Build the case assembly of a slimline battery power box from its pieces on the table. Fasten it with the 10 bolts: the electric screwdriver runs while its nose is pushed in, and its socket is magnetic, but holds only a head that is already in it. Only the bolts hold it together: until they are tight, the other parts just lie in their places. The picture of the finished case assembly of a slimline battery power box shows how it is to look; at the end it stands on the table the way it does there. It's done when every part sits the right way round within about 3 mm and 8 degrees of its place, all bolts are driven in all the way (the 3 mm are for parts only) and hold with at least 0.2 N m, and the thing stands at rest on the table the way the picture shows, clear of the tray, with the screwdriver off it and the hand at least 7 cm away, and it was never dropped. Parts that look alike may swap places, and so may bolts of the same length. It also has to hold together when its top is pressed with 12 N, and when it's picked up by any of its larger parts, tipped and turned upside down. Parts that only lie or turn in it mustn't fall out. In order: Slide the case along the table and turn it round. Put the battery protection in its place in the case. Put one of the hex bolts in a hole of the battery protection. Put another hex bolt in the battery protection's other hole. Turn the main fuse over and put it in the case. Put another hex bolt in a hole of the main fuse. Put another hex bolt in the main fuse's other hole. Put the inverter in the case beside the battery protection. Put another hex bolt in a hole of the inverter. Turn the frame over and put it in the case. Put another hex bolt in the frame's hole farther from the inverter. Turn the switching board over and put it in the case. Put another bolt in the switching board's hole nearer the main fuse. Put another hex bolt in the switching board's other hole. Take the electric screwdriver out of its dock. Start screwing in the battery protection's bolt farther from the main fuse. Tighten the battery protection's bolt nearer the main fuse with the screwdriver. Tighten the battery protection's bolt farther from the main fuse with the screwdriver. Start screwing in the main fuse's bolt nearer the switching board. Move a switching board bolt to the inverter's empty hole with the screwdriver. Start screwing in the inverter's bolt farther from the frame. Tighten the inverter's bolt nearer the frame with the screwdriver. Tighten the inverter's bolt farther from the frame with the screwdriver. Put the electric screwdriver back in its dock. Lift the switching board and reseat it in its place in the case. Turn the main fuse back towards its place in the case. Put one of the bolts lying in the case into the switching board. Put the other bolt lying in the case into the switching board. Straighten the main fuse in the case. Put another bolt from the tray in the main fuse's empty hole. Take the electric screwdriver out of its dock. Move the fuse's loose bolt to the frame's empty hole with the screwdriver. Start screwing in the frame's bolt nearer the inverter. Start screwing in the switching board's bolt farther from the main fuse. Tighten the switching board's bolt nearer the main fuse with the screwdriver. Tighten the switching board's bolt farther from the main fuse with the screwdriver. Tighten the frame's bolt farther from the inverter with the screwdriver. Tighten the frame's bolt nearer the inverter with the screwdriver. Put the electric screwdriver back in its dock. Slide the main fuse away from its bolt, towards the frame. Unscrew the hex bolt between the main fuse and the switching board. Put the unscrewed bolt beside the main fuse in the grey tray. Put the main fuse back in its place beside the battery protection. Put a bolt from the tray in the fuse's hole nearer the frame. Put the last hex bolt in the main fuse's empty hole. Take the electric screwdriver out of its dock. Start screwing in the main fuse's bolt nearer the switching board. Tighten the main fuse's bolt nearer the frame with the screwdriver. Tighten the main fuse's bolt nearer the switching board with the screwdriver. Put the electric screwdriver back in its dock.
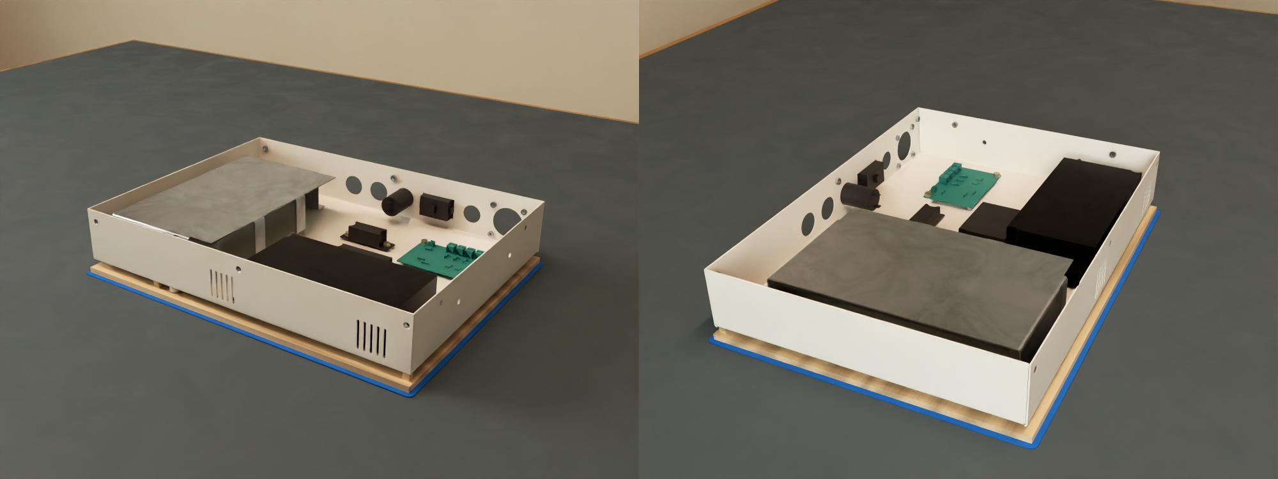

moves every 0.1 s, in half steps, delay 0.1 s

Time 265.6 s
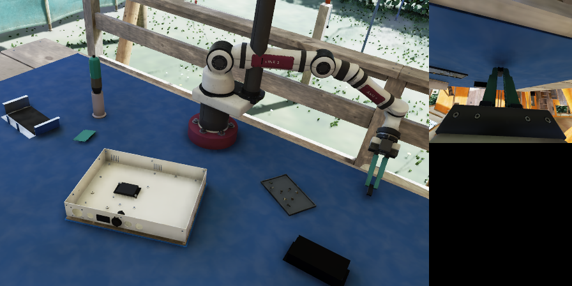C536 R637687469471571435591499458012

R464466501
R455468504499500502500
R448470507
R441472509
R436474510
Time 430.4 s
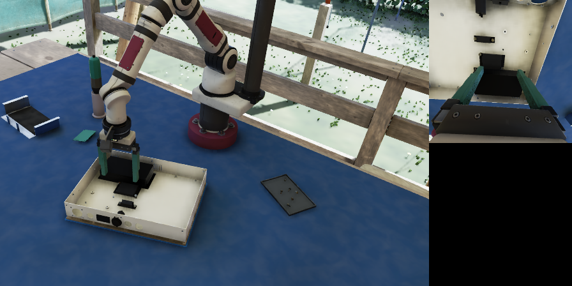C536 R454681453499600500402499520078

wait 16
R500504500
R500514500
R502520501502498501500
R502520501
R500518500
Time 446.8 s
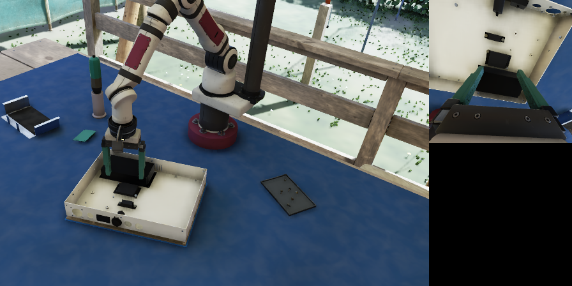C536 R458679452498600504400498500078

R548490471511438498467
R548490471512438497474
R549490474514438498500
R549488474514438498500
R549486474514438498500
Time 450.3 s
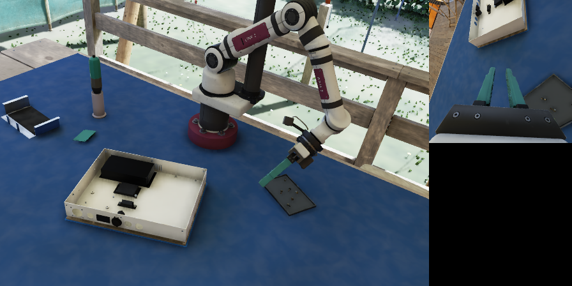C536 R550672446432567471518553583024

R532518524520444524500
R533520526520444524500
R534520527518446526500
R536520529518446526500
R535522530517446527500
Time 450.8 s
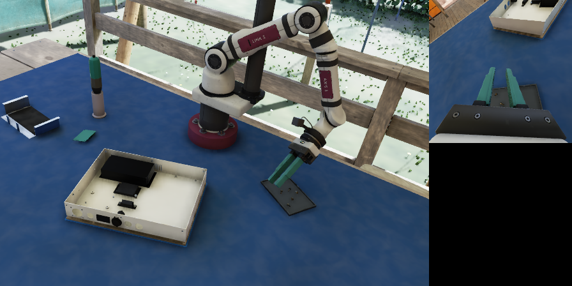C536 R560677453438558447461535585024

R533520534517446527500
R531518535517448527500
R529518531514454525500
R524516528512462521500
R516518519508474516500
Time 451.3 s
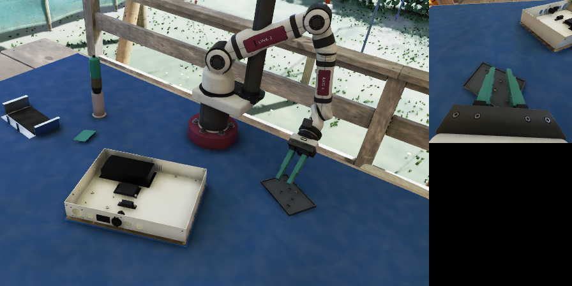C536 R569682462454553428419508558024

R509520509504486508500
R503514502503494502500
hold
hold
R500500500
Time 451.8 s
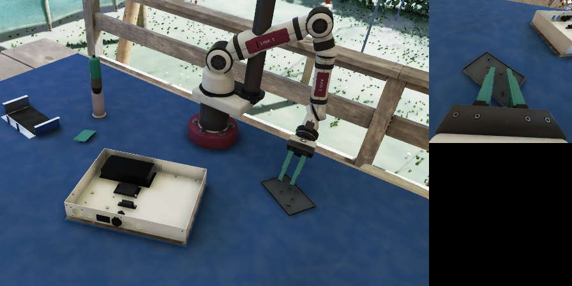C536 R571686465460553425411499546024

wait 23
R500500500500500500490
R498504499
R495508496
R495508496498500499500
R496508495
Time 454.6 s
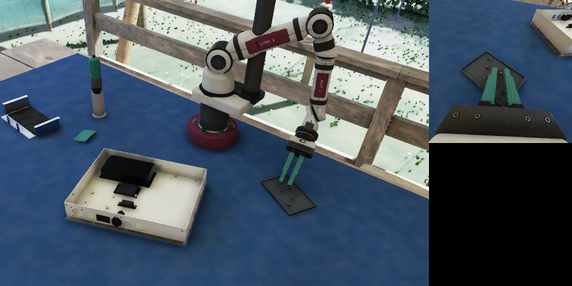C536 R570687464460553425411499546014

R496510495
R496510495
R497508493
R497510493
R498510496
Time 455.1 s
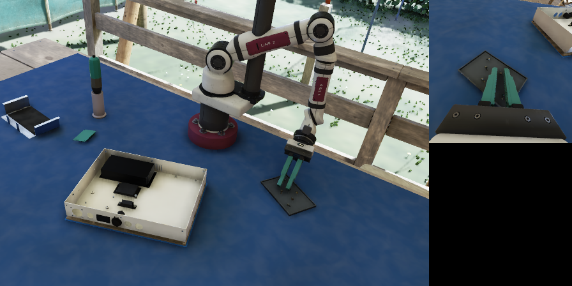C536 R569689463460553425411500546014

R497508498
R497506498
R498506499
R500504497
R500504497
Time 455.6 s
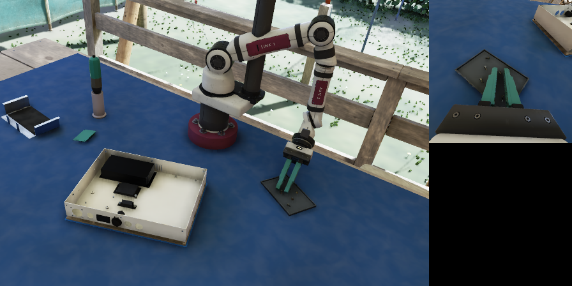C536 R569692462460553425411500547014

R500500500
R500500503
hold
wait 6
R500500500500500500486
hold
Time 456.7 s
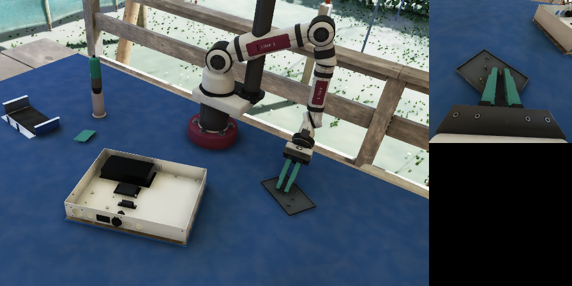C536 R569691462460553425411500546014

R501500498
hold
R500500500
hold
hold
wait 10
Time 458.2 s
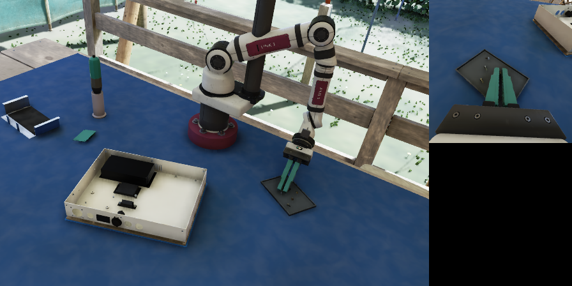C536 R569691462460553425411500546006

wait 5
R500496500
R501482498
R508468496
R530460490
R546460481497504498500
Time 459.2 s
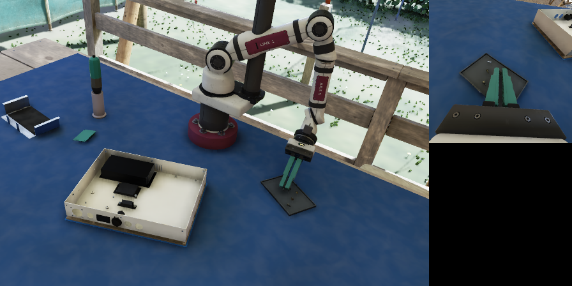C536 R570687461461553425411500546006

R544458470494520488500
R528462461492534477500
R495476459487544471500
R465490463484548468500
R454496469482552467500
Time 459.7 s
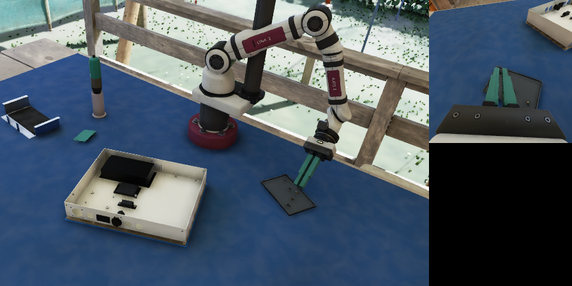C536 R576678452450556434429518568006

R451496472482552467500
R448498472481552469500
R447502474481554471500
R452502475480554473500
R452500475479554475500
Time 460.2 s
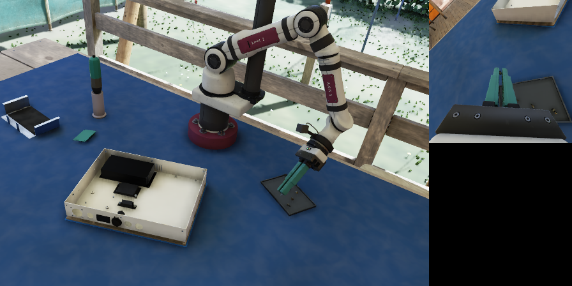C536 R562678444439563451479546586006

R452498478478554476500
R451498479476554475500
R450498481475554477500
R450500481476554478500
R451500482475554480500
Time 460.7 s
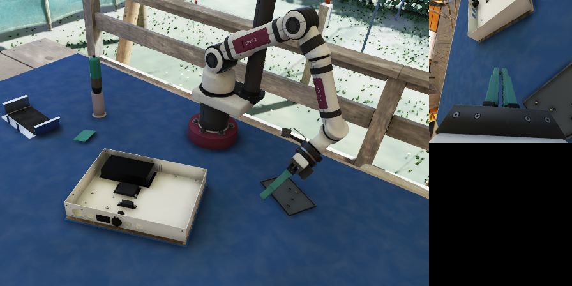C536 R548678438435569470534562571006

R453498483476554482500
R452496485476556482500
R449494485476556482500
R451494486475556484500
R451496489473556486500
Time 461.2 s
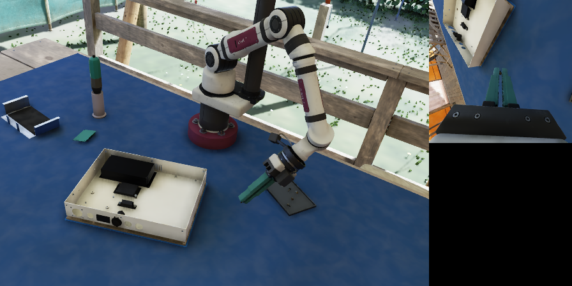C536 R535677434437577488572564527006

R453498490474556488500
R453496490475556490500
R451494489475558490500
R451494489475556490500
R450494491474556491500
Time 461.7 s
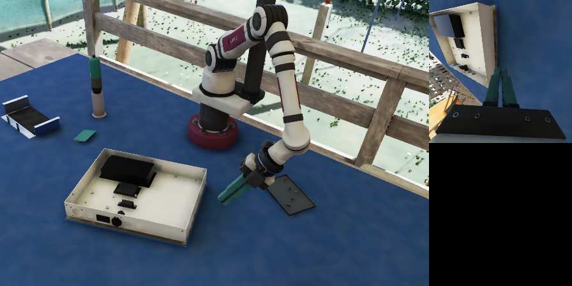C536 R522676431444583502579554470006

R449494492474558491500
R449494492476558492500
R449494492478558494500
R449492492476558495500
R450492494476558495500
